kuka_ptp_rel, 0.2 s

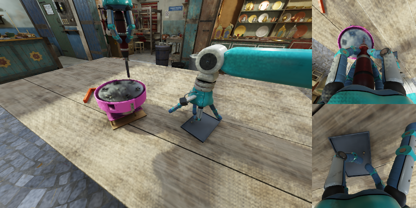R joints 56 23 -61 75 59 -87 61, 481 -103 36, 0 0 -100, 100 -6 0, 11, tips 0 -12 111, 96 0 108, 0 12 111, -91 0 113. L joints 84 36 -60 65 -95 100 28, 569 177 287, -1 0 -100, 96 -29 0, 23, tips 0 18 122, 19 0 122, 0 -18 122, -16 0 123. Torso joints 474. Base. Head 7 37. Camera 163 11 322, 79 10 -60, 13 -99 0

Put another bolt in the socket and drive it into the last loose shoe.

R: GRIP(10.9)
L: PTP_REL {A1 -0.41, A2 -0.19, A3 -0.22, A4 -0.20, A5 -0.27, A6 -0.53, A7 -0.18}
L: GRIP(7.7)
